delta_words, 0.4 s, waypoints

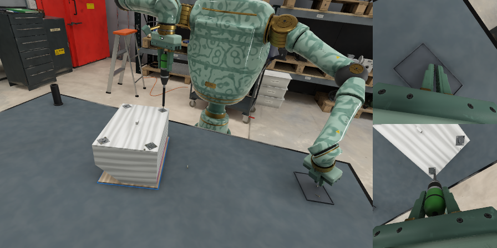R -62 227 816, 0 100 0, -80 0 60, 34. L 567 541 572, 44 87 23, 47 0 -88, 8. Base. Camera 574, 5 51 86, 100 -10 0

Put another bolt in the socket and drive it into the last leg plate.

R down 2 tipaway 0 close 10 L right 10 down 9 away 5 tipaway 0 open 1
